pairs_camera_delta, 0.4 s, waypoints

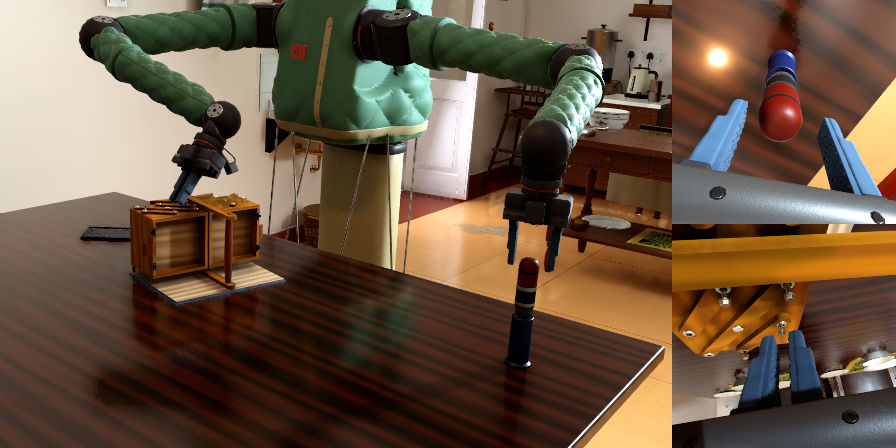R -347 -58 1764, -42 86 -30, 80 20 -57, 10. L 348 65 1426, -5 96 27, 92 15 -35, 59. Camera 631, 5 -96 -27

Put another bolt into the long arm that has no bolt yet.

R: position x=-32 y=-48 z=+46 rotation rx=+11.6 ry=-1.9 rz=+0.6 | L: position x=+0 y=+0 z=+0
